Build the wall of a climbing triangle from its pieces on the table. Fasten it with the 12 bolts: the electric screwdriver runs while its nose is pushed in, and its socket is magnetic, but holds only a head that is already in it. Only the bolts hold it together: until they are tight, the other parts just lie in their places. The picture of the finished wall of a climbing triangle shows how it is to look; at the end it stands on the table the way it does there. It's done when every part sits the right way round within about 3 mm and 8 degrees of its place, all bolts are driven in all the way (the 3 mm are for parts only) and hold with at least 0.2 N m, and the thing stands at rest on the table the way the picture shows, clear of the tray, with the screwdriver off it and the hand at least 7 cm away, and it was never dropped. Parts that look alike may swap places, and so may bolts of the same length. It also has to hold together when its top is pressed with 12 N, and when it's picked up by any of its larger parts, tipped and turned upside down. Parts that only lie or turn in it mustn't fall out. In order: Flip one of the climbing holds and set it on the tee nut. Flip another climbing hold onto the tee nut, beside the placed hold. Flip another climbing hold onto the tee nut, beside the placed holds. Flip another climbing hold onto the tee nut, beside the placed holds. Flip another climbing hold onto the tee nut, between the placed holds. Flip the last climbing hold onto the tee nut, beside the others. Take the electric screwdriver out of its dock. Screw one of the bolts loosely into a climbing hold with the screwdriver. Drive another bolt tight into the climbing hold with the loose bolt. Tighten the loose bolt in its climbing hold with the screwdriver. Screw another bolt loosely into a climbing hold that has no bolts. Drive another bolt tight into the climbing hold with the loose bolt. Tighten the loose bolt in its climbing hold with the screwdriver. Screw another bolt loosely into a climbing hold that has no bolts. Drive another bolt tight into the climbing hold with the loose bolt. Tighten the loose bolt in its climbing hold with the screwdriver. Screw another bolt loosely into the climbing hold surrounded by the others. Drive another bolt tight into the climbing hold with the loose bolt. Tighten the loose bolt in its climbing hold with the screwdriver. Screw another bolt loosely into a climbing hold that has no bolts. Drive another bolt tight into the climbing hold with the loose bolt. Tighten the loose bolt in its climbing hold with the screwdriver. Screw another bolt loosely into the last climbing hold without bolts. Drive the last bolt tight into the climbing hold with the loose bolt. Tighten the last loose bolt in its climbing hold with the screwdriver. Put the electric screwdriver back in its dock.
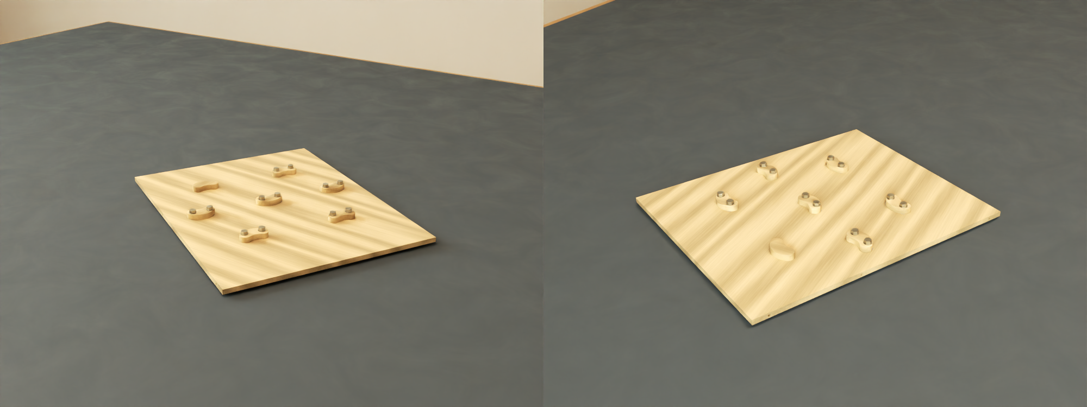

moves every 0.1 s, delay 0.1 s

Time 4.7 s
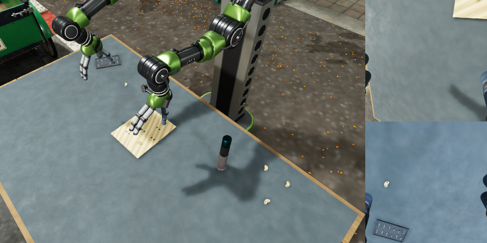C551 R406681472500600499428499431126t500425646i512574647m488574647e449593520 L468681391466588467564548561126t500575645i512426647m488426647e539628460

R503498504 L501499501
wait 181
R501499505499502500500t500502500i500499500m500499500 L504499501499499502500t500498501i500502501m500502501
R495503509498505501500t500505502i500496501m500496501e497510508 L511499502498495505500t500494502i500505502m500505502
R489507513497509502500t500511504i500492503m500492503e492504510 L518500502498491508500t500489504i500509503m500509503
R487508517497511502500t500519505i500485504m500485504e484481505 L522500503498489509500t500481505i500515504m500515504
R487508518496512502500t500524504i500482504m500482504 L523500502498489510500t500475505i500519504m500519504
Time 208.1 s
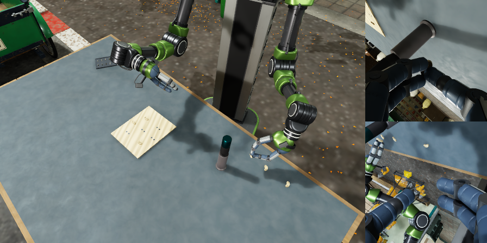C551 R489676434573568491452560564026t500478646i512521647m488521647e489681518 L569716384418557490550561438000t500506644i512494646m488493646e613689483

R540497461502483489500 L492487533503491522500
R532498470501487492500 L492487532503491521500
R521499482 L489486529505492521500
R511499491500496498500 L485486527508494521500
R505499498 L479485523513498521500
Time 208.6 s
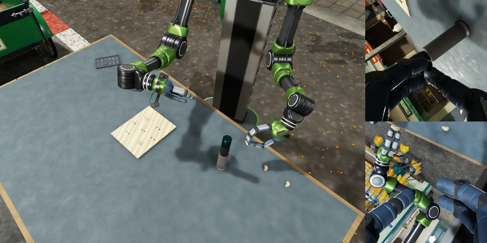C551 R503675421581559507448565556026t500478646i512521647m488521647e488672502 L565710396407533482538576447000t500506644i512494646m488493646e614691500

L473484519517501521500
L469483517520504520500
L467483516522506520500
L466483516523507520500
L465483516523507520500
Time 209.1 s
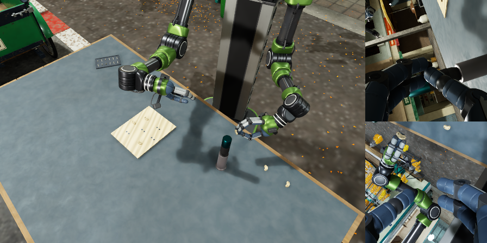C551 R503675420581558508448565555026t500478646i512521647m488521647e489672501 L554704403401511488514594468000t500506644i512494646m488493645e614691501

L465483517523507520500
L465484517523507520500
L465484517523507520500
L465484517523507520500
L466483517522507519500
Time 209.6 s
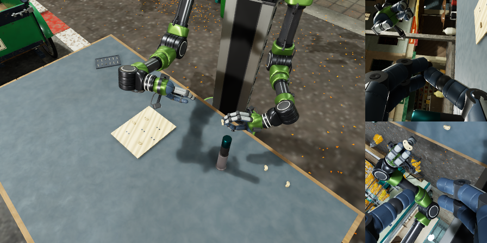C551 R503675421581558508448565555026t500478646i512521647m488521647e489672501 L540697410401486497486599498000t500506644i512494646m488493645e613691497

L467483517522507519500
L467484517521507518500
L467484517521507518500
L468485516521506518500
L468485516520506518500
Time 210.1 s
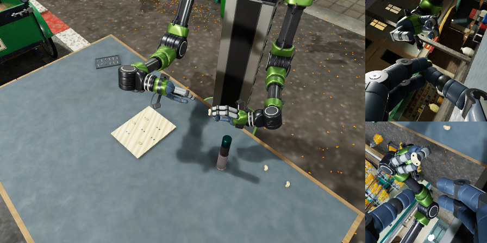C551 R503675421581558508448565555026t500478646i512521647m488521647e489672501 L527690416407463498464589529000t500506644i512494646m488493645e612691495

L470486515519506517500
L472487514518506515500
L477490511515504512500
L483492508511503509500
L490495505507502506500
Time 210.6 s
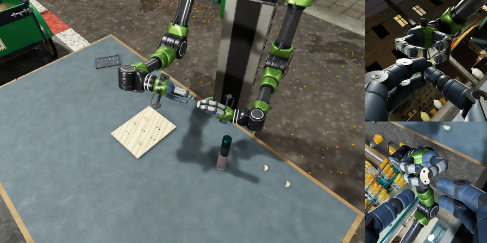C551 R503675421581558508448565555026t500478646i512521647m488521647e489672501 L516684421416446493451570551000t500506644i512494646m488493645e610690493

hold
hold
hold
L500499501
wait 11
R502501501500501500500t500503499i500498499m500498499
R505504501502502500500t500506498i500495499m500496499
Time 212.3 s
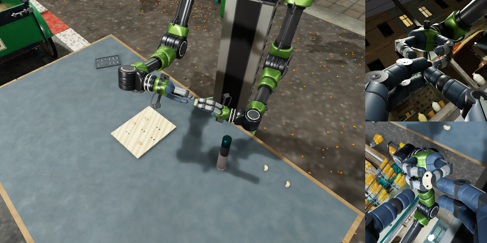C551 R503675421581558508448565555026t500478646i512521647m488521647e489672501 L514683422418443492449566555000t500506644i512494646m488493645e609690492

R508508502503502500500t500507498i500494499m500494499
R511510503504503500500t500507498i500494499m500494499
R512510503t500506499i500495499m500495499
R511508502502502500500t500496502i500503501m500502501
R508506502
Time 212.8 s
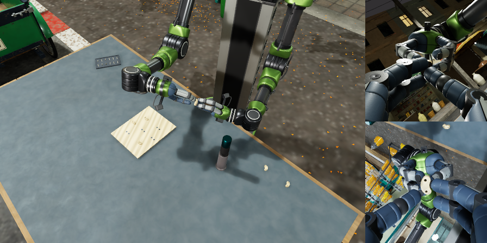C551 R506678421581558508449563559011t500486643i512514645m488514645e490674503 L514683422418443492449566555000t500506644i512494646m488493645e609690492

hold
hold
R502500501
Rt500504500i500496500m500496500
Rt500505500i500495500
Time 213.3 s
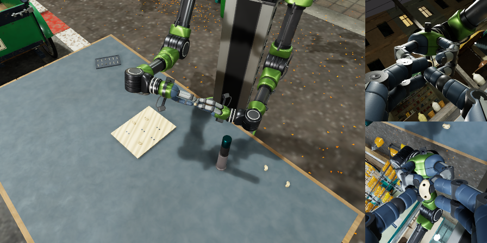C551 R508679421581558508450562560020t500481645i512518646m488517646e492675504 L514683422418443491449566555000t500506644i512494646m488493645e609690492

Rt500505500m500495500
Rt500505500i500495500m500495500
Rt500505500i500495500m500495500
Rt500505500i500495500m500495500
Rt500499500i500495500m500495500
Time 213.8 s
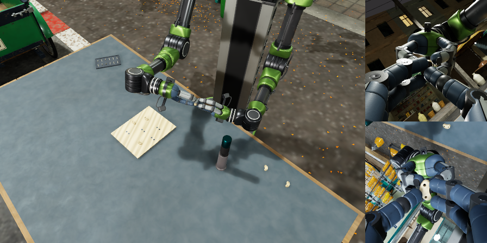C551 R508679421581558508450562560007t500487646i512512647m488511647e492675504 L514683422418443492449566555000t500506644i512494646m488493645e609690492

Rt500501500i500499500m500499500
Rt500504498i500498499m500498499
Rt500507497i500497498m500497498
Rt500507497i500496498m500496498
Rt500505498
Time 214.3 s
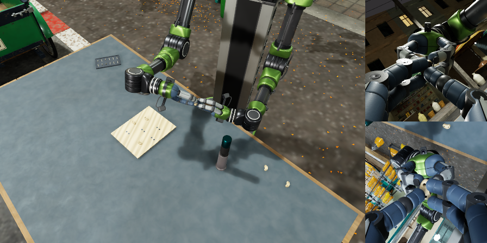C551 R508679421581558507450562560000t500491645i512508646m488508646e492675504 L514683422418443491449566555000t500506644i512494646m488493645e609690492

Rt500505498i500496498m500496498
Rt500506498m500495498
Ri500495498
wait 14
Lt500494498i500505498
Lt500500499i500500499m500499500
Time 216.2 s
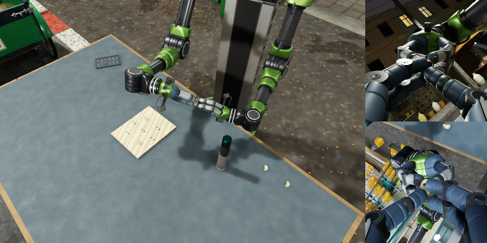C551 R508679421581558507450562560000t500492644i512508646m488508646e492675504 L514683422418443491449566555000t500506644i512494646m488493645e609690492

Lt500509501i500492500m500492501
Lt500513501i500488500m500488501
Lt500514502i500488501
hold
Lt500503500
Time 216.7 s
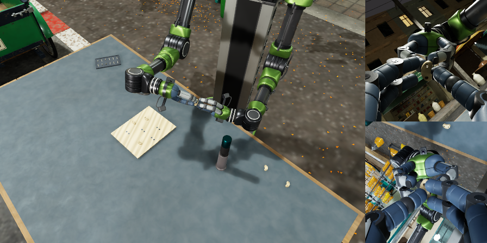C551 R508679421581558508450562560000t500492644i512508646m488508646e492675504 L514683422418443492449566555019t500519646i512483647m488483646e609690492

hold
R499499501500500501500 L503501501t500502500i500498500m500498500
R497497501 L508504502t500502500i500498500
R495496501498500502500 L514507502
R494495501494501504500 L515506500502499500500
R493496501490501506500 L515503497504498500500
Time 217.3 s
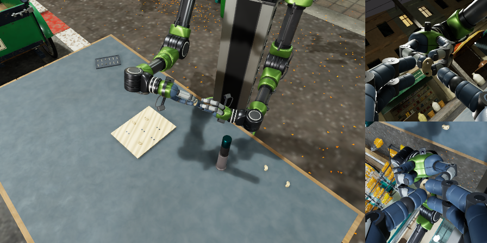C551 R507679421580559507449562560000t500492644i512508646m488508646e491674504 L517685422418443491449566555025t500522646i512480647m488480646e609690493

R494498502487502509500 L513500495506497500500
R495499503484502510500 L512499495506497500500
R497500504483502512500
R497501504482501512500
R498502504483501512500 L502499500501499500500
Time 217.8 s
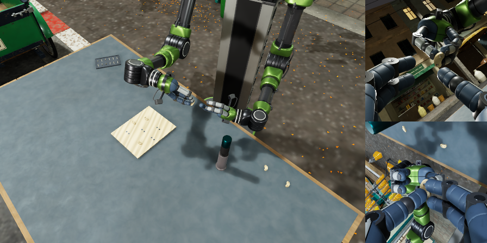C551 R505679421572569493442565549000t500492644i512508646m488508646e492676507 L521685420418444485447562558026t500522646i512479647m488479646e611691495

R497502504483501512500
R498502504483501512500
R498502504484501512500
R498503504484501512500
R498503504484501512500
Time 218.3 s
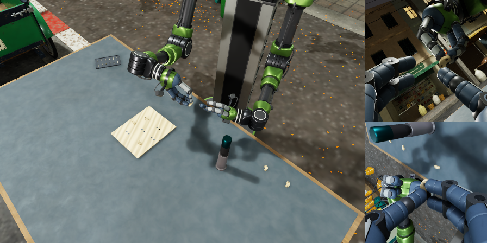C551 R503680422560576476432564535000t500492644i512508646m488508646e495680513 L521685420418444484447562558026t500522646i512479647m488479646e611691496

R498503504484501512500
R497502504485500512500
R498502504485500512500
R498503504485500513500
R498503504485500513500
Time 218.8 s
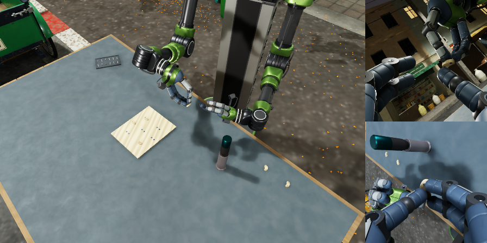C551 R502681423547579459422558523000t500492644i512508646m488508646e498683519 L521685420418444484447562558026t500522646i512479647m488479646e611691496

R498503504485499513500
R497503504486499513500
R497504504486499514500
R497504503486499514500
R497504504486499515500
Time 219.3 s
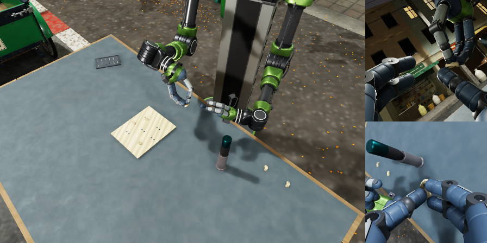C551 R500683424533577445412547512000t500492644i512508646m488508646e502686525 L521685420418444484447562558026t500522646i512479647m488479646e611691496

R496504504486498515500
R496504504486498515500
R496505504486497516500
R496505504486497516500
R496505504486496517500
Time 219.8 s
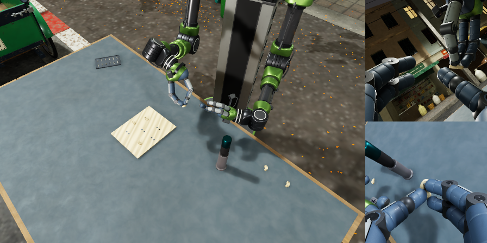C551 R499684425519570432404529503000t500492644i512508646m488508646e505688532 L521685420418444484447562558026t500522646i512479647m488479646e611691496

R496505504486496518500
R495505504486495519500
R495506505486495520500
R494506504486494520500
R495508505487494521500
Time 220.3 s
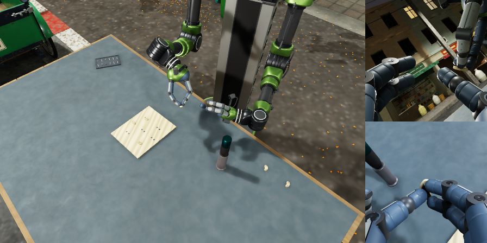C551 R496686426507560420400504494000t500492644i512508646m488508646e509690538 L521685420418444484447562558026t500522646i512479647m488479646e611691496

R494508504487493522500
R494508505487492523500
R493507505487491524500
R493508505487491525500
R492508505487490526500
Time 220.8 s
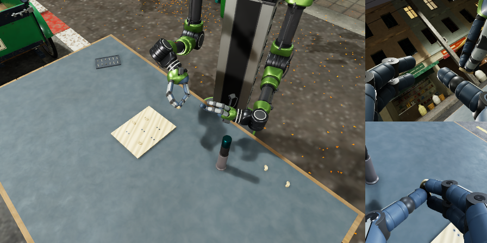C551 R494689427500546411405472486000t500492644i512508646m488508646e512691545 L521685420418444484447562558026t500522646i512479647m488479646e611691496

R492509505488489527500
R492509505488487528500
R492509505489486529500
R491509505490485530500
R490508505490485531500
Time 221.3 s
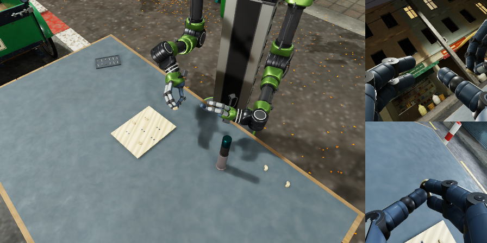C551 R490693428501531405425437479000t500492644i512508646m488508646e514691550 L521685420418444484447562558026t500522646i512479647m488479646e611691496

R490508505491484532500
R490509506492483532500
R491509505493482532500
R491509505494481531500
R490508505495481531500t500506497
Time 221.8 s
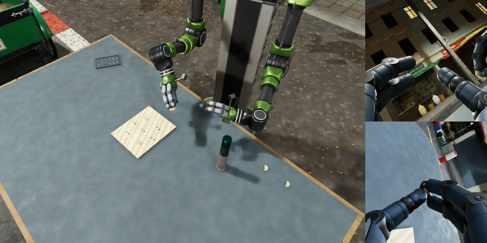C551 R487696430511522403463410475000t500492644i512508646m488507646e515691551 L521685420418444484447562558026t500522646i512479647m488479646e611691496

R490508505495480531500
R490507504496480531500
R490507504497480530500
R490507503498480529500
R491506503499480528500
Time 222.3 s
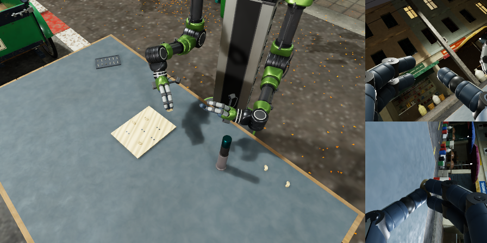C551 R483699432527525407509403476000t500492644i512508646m488508646e514691550 L521685420418444484447562558026t500522646i512479647m488479646e611691496

R491506504500480527500
R492506504501480527500
R492505504501480526500
R493505503502480526500
R493504503502481525500
